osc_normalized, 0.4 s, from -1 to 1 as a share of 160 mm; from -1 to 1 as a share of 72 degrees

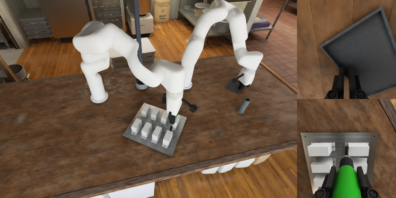R 490 72 962, 5 6 -100, 79 -61 0, 34. L 214 728 795, 0 5 -100, -100 -4 0, 8. Camera 989 -171 1624, -68 16 -71, 22 98 0

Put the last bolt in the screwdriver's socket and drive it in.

[-0.009, -0.015, -0.009, 0.000, 0.000, 0.000, 1.00, 0.000, 0.000, 0.000, 0.000, 0.000, 0.000, 0.80]
